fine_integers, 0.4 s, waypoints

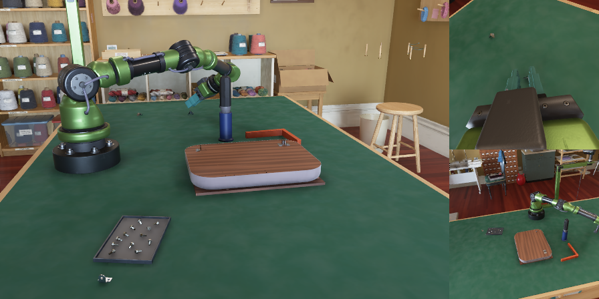R 322 487 49, -62 52 -59, 64 77 0, 22. Camera 200 -1078 375, 15 94 -32, 99 -16 -1
32178,48737,4875,-7635,-20955,-3832,2210

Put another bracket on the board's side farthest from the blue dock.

32124,48629,1751,-7058,-20876,-3698,2209
